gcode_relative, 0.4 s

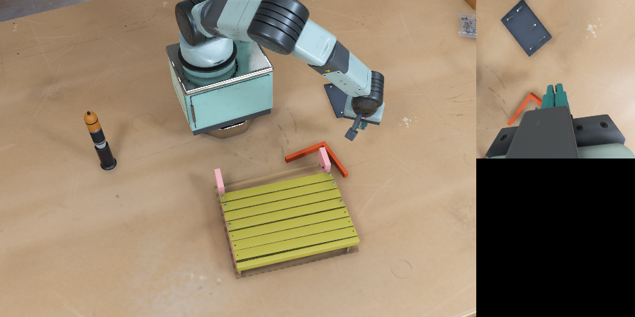R 274 318 115, -31 21 -93, 61 80 -2, 6. Camera 1105 -281 1219, -60 17 -78, 33 94 -5

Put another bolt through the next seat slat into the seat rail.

G91 G1 X66.9 Y-63.5 Z4.4 A-7.0 B-8.6 C-10.9 S3.4
